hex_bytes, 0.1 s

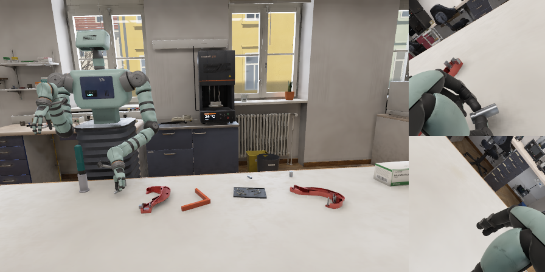R -747 195 1094, 0 100 0, 5 0 -100, 81, tips 13 -10 103, 18 89 104, 3 89 105. L -422 498 1055, -5 96 -29, -66 19 73, 1, tips 15 -29 90, 16 -49 91, 5 -38 55. Base. Camera 515, -1 22 98, 100 3 0

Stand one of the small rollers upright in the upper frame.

8008008008008008000008008008008008008008008008007FB7FF7FB8327858B4FE7800800800800800800800800800800800800
